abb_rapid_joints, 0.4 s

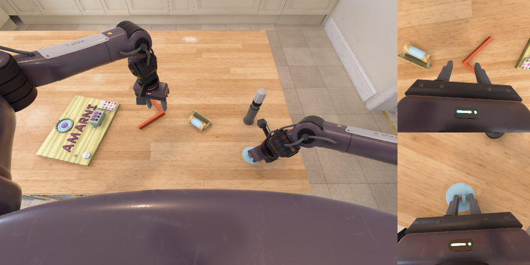R joints 54 66 -93 115 -43 -30 96, 381 -225 15, 23 12 -97, 46 -89 -1, 24. L joints 82 30 -96 75 -78 -5 124, 542 164 112, 0 0 -100, 21 98 0, 52. Torso joints 759. Base. Head 0 62. Camera 119 -1 691, 47 0 -88, 0 -100 0
T_ROB_R: MoveAbsJ [53.5,66.0,-93.5,114.6,-43.3,-30.3,96.2], vmax, fine, tool0;
T_ROB_R: g_MoveTo 23.9;
T_ROB_L: MoveAbsJ [81.5,29.7,-96.4,75.5,-77.7,-4.7,123.6], vmax, fine, tool0;
T_ROB_L: g_MoveTo 52.2;
Set_torso [759.0];
Set_base [0.0,0.0,0.0];
Set_head [-0.1,62.0];

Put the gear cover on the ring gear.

T_ROB_R: MoveAbsJ [53.4,65.7,-93.5,114.3,-43.1,-30.3,96.2], vmax, fine, tool0;
T_ROB_R: g_MoveTo 0.0;
T_ROB_L: MoveAbsJ [81.6,29.7,-96.4,75.3,-77.7,-4.6,123.5], vmax, fine, tool0;
Set_head [0.0,61.9];
